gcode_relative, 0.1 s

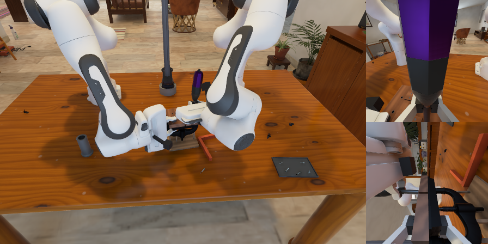R 470 17 133, -40 92 0, 0 0 -100, 34. L 436 100 207, -91 -41 -11, -40 91 -10, 11. Camera 1118 3 669, -78 6 -63, 7 100 1

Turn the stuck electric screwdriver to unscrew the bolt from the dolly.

T1 G91 G1 X0.0 Y-0.1 Z0.0 A0.0 B0.0 C0.0 S0.0
T2 G91 G1 X0.4 Y-0.8 Z0.2 A-0.3 B-0.3 C3.5 S0.0
